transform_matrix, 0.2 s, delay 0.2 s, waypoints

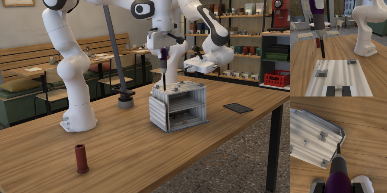R 447 -112 1143, 0 0 -100, 14 -99 0, 36. L 450 64 1039, -33 -93 -16, -94 34 0, 10. Camera 1325 -1063 1343, -70 65 -30, 69 72 -6
right matrix: 0.990 0.142 0.004 0.447 0.142 -0.990 -0.002 -0.112 0.004 0.003 -1.000 1.143; gripper: 0.036
left matrix: -0.055 -0.941 -0.334 0.450 -0.153 0.339 -0.928 0.064 0.987 0.000 -0.162 1.039; gripper: 0.010

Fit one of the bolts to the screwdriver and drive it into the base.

right matrix: 0.990 0.142 0.008 0.447 0.142 -0.990 0.010 -0.112 0.009 -0.009 -1.000 1.140; gripper: 0.027
left matrix: -0.065 -0.940 -0.335 0.450 -0.155 0.341 -0.927 0.064 0.986 -0.008 -0.167 1.039
